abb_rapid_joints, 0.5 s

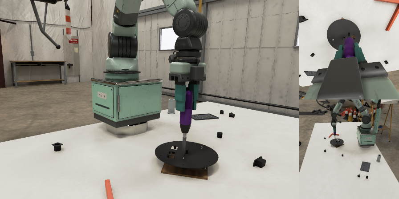R joints 24 32 19 117 -18 33 16, 419 -94 958, 0 -1 -100, -14 -99 1, 34. Camera 806 -572 1091, -74 65 -19, 66 75 2
MoveAbsJ [23.6,32.0,18.7,117.0,-18.2,33.5,15.6], vmax, fine, tool0;
g_MoveTo 33.7;

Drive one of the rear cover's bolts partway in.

MoveAbsJ [23.5,32.1,18.5,117.1,-18.2,33.3,15.7], vmax, fine, tool0;
g_MoveTo 23.7;
